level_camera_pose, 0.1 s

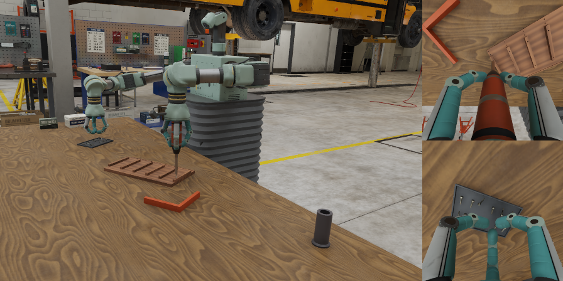R -548 457 1707, 0 100 0, 58 0 81, 14, tips 0 -15 133, 13 7 133, -13 7 133. L -106 353 1210, 1 100 0, -90 1 44, 27, tips 0 23 145, 18 -9 145, -18 -10 145. Base. Camera 502, 1 27 96, 100 -4 0
R363614677500600500558500581014t500500500i500500500m500500500 L474588553501600500410501544027t500500500i500500500m500500500 B500500500

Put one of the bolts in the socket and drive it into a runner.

Ri499500500m501500500 L474589553501600500410501544012t498472484i466519472m537522467
